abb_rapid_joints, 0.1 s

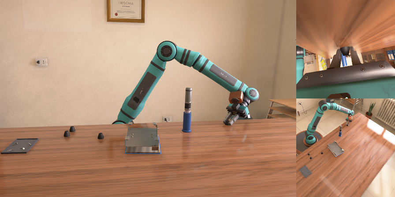R joints -41 25 97 -38 98 140, 649 336 17, -1 -81 -58, 100 -1 0, 27. Base. Camera 1427 -801 418, -78 58 -21, 59 80 2
MoveAbsJ [-41.3,24.6,97.0,-37.5,98.4,140.0], vmax, fine, tool0;
g_MoveTo 27.2;
Set_base [0.0,0.0,0.0];

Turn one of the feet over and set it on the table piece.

MoveAbsJ [-40.0,21.8,97.7,-33.2,93.0,138.7], vmax, fine, tool0;
g_MoveTo 0.2;
Set_base [0.0,0.2,0.0];
